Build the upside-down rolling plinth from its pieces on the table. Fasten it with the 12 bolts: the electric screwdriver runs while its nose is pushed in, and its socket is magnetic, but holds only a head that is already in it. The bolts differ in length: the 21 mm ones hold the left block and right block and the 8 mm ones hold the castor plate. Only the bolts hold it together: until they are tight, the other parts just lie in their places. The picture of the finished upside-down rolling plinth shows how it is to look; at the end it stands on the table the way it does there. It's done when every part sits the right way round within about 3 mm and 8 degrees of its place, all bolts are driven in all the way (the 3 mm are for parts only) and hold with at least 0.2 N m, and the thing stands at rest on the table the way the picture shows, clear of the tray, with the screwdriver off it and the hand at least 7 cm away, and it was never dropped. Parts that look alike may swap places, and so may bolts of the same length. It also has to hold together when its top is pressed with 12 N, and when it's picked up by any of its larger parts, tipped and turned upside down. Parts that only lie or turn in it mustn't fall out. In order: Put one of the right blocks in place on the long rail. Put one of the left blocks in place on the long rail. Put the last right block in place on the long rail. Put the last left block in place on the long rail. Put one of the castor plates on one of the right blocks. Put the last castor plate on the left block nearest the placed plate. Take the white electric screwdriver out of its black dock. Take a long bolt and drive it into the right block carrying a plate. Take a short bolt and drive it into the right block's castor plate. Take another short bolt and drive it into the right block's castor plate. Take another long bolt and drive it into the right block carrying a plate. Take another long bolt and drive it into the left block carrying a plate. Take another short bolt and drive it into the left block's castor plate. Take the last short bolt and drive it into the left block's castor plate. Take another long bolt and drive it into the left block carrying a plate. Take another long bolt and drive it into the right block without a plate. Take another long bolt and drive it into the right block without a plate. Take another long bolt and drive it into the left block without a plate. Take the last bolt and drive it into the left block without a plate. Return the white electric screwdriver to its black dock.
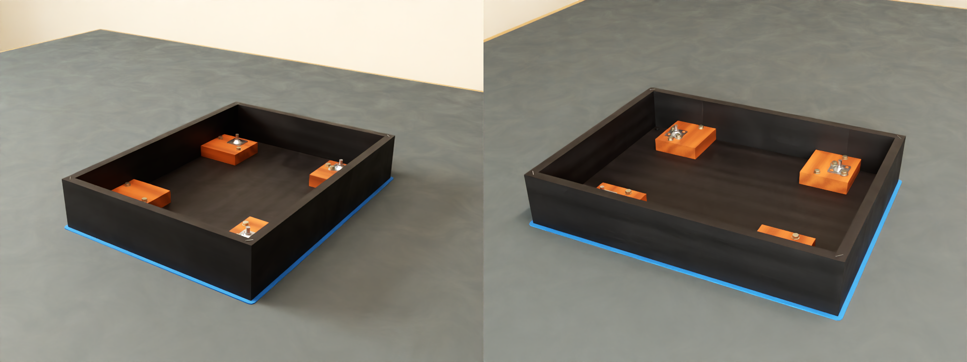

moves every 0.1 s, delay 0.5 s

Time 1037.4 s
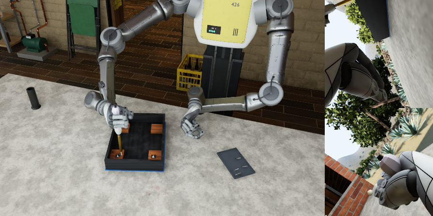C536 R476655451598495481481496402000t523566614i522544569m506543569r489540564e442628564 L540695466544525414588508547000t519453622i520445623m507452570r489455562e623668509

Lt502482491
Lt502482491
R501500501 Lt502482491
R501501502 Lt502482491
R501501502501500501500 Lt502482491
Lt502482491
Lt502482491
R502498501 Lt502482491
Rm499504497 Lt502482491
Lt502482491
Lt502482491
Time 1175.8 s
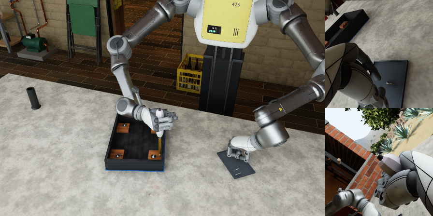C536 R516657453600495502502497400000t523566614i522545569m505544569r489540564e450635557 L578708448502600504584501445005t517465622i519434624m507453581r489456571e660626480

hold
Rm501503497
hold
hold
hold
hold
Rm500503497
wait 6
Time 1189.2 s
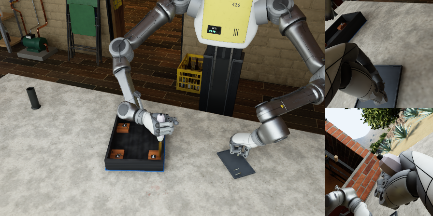C536 R517663453600497503502496400000t523566614i522545569m506543569r490540564e451638557 L580706451503600504584500445000t519455622i520443623m507452571r489455563e664635485

R504450502 L472489514489483504500t500496499
R508449502499498500500 L477493512485487505500t500497498
R515450504499497501500m500504496 L482496512482490505500t500497498
R523455507500496501500 L485498512479493505500t500497498
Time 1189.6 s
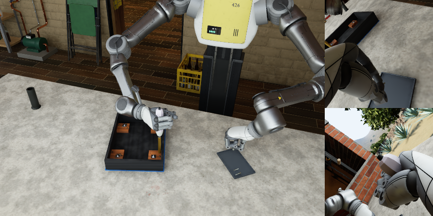C536 R515651453600495502502497400000t523566614i522545569m506543569r489540564e446631559 L571697454503600504593499463000t519455622i520443623m507452571r489455563e666634486

R533465511500494501500 L488501510477496505500t500497499
R542477514500492500500 L490503509476498504500t500497499
R547489513500491500500i501506493m499504496 L491504508475498503500t500496499
R549496513499491501500 L490505508475498503500t500496499i501503499
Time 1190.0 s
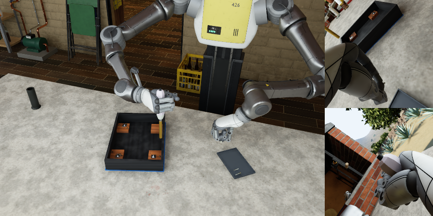C536 R518630454600494505504497400000t523566614i522545569m506544569r489540564e442620558 L560693458499599486599499485000t519455622i520443623m507452571r489455563e667640490

R548501513499491501500 L490506509474498503500t500496499
R545508513500492501500 L490505509474498503500t500497498i501504498
R538520512500493501500 L490505509473498503500t499497498
R529527510499495501500 L490506508473498502500t499497498
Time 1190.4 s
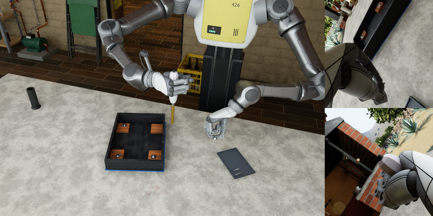C536 R532618459599494514514497401000t523566614i522545569m506544569r489540564e443616554 L554693461494589456600502491000t519455622i520443623m507452571r489455563e666654500

R520526507500497501500 L490507506474498501500t500496499
R512517504500498501500 L490507504476498501500t500496499i500503499
R505507502 L491507501477498502500t500496499
L492507497481499501500t500497498
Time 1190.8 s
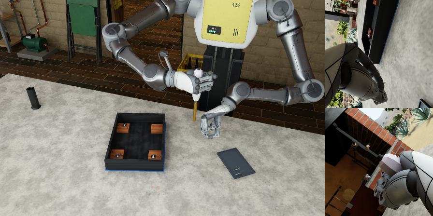C536 R552620464596494526526497404000t523566614i522544569m506544569r489540564e450620546 L550693463493568427600504493000t519454622i520443623m507452571r489455563e661670516

Rm501504496 L496505491490500500500t500497498
R500499501 L499502488496500500500t500497498
L500500492t500496498
R501499501 Lt500496498
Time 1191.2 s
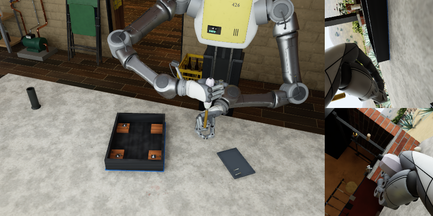C536 R559630466595494531531497405000t523566614i522544569m506544569r489540564e454625544 L546694463494538408600504495000t519454622i520443623m507452571r489455563e655681533

Lt500496498
Lt500496498
Rr499506492 Lt500496498
Rm499504497 Lt500496498
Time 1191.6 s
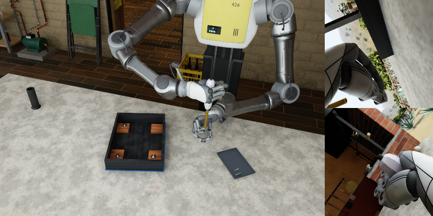C536 R559630466595495531531497405000t523566614i522544569m506544569r489540564e454625544 L544695459495526403600504496000t519454622i520443623m507452571r489455563e652682535

Lt500496498
Ri500507494r499507493 Lt500496498
Lt500496498
Lt500496498
